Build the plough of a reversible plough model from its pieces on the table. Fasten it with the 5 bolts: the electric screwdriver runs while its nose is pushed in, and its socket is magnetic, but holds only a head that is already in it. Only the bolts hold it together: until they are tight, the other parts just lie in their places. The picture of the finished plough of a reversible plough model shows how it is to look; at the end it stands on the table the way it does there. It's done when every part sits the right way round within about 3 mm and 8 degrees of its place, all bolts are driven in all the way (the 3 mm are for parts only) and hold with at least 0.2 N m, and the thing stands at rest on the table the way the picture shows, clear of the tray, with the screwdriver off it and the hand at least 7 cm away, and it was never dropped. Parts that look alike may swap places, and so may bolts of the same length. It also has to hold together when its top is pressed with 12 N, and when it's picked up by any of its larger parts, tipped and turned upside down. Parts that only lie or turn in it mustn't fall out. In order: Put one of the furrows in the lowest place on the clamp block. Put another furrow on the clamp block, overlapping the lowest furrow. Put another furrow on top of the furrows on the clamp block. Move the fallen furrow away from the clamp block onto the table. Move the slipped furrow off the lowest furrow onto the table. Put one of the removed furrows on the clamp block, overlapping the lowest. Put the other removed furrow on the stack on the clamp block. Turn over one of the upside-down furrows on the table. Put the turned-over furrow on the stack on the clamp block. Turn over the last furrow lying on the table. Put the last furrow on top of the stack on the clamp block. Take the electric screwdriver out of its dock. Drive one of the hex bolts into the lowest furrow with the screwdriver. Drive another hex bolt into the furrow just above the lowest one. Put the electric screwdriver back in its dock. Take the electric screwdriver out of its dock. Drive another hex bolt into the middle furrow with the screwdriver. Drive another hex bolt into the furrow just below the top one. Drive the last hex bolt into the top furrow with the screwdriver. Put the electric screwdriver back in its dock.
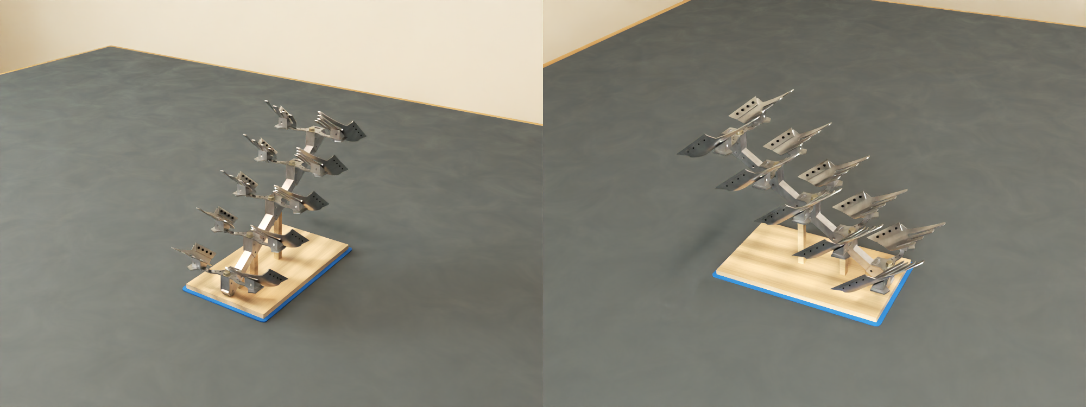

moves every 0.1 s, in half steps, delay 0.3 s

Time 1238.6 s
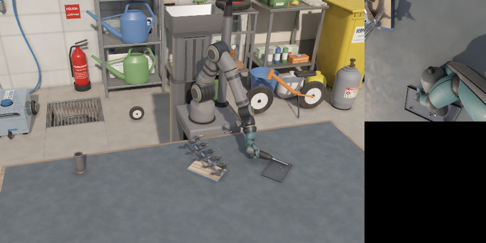C531 R587756603535516408486598512001t513529603i518544604m504542603e543660679

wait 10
R500498500
R502498499
R504500499
R504500499
R504500499
R504498499
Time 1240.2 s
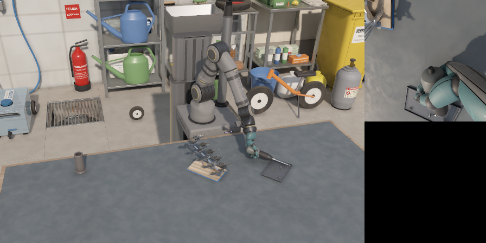C531 R588756603535516408486598512001t513529603i518544604m504541603e543660679

R504498499t500504499
R504498499
R504498499
R504500499t501504499
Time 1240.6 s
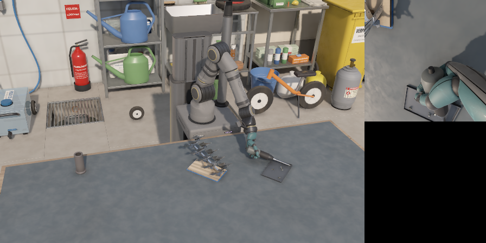C531 R588756603535516408486598512001t513529603i518544604m504541603e544660678

R504500499
R504500499
hold
R503498497
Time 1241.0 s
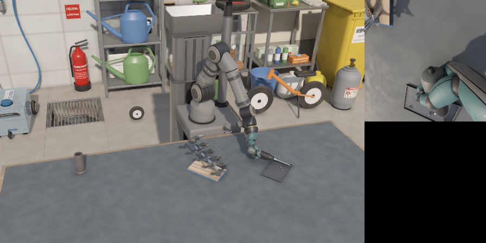C531 R589756603535516407486598512001t513530603i518544604m504541603e544660678

R503498497
R498498499
hold
hold
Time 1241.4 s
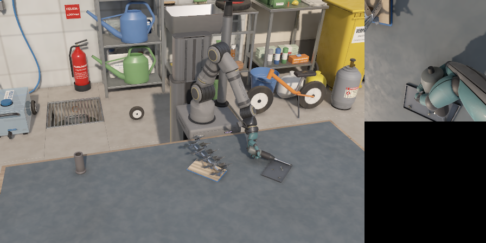C531 R590756603535516408486598512001t513530603i518544604m504541603e544660678

hold
hold
hold
hold
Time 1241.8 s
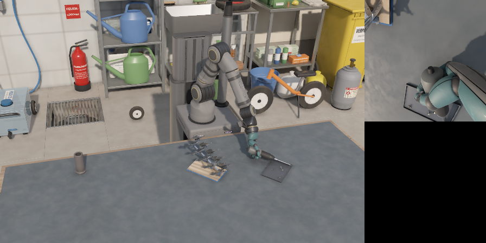C531 R590756603535516408486598512001t513530603i518544604m504541603e544660678

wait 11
Rt500503499i500498499m500497498
R496498499
R494496500i500497499
R490492501t500502500i500498500m500497499
R490490501504502499500
R489488499512504499500t501502500
R493490496522508496500m500497499
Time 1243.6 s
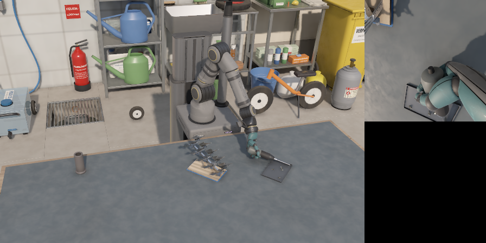C531 R589756603535516408486598512000t513530603i518544604m504541602e544660678

R495494491531510493500
R498496486539512491500
R500500484543514490500
R500502485546514487500
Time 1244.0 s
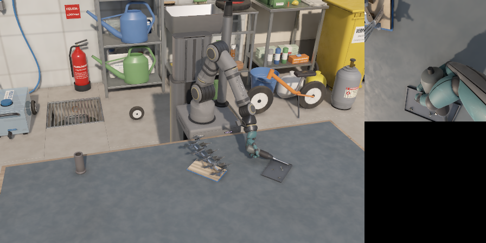C531 R587755603532522408487597519003t512529603i518546605m504542603e543659680

R501504487548514487500
R501502487550512486500
R501502487550512486500
R499502488548512487500e467526443
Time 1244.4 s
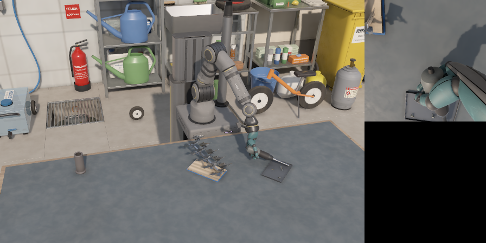C531 R587756600526541412494591540003t513529603i518546605m504542603e540660677

R499502488540510489500
R499500490531508491500
R500500494519506495500
hold
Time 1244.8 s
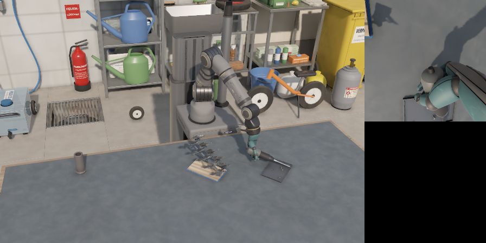C531 R587757599523561424503578563003t513529603i518545605m504542603e535663668

hold
hold
hold
hold
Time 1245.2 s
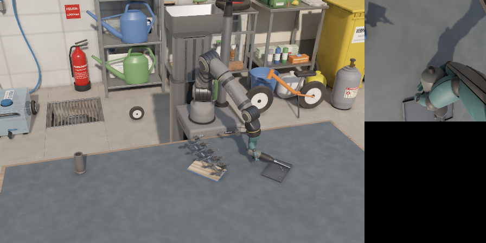C531 R587758598523568430507570571003t513529603i518545605m504542603e533665663

hold
hold
hold
hold
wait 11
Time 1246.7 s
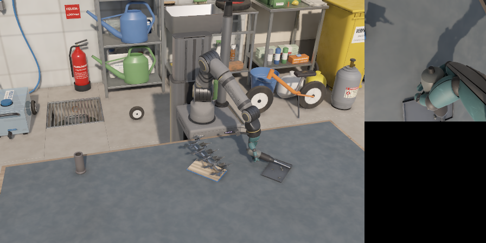C531 R587758598523568430507570571003t513529603i518545605m504542603e533665663

hold
hold
hold
hold
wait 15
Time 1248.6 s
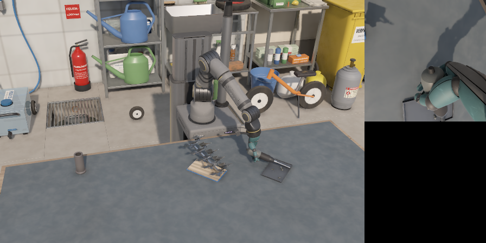C531 R587758598523568430507570571003t513529603i518545605m504542603e533665663

hold
hold
hold
hold
Rt500503499
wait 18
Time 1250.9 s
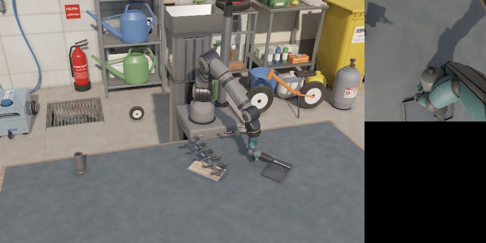C531 R587758598523568430507570571002t513529603i518545605m504542603e533665663

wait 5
Ri499496499
hold
hold
Ri500497499
hold
hold
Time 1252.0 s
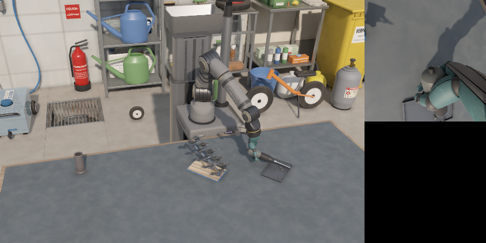C531 R587758598523568430507570571002t513529603i518545605m504542603e533665663

hold
hold
hold
hold
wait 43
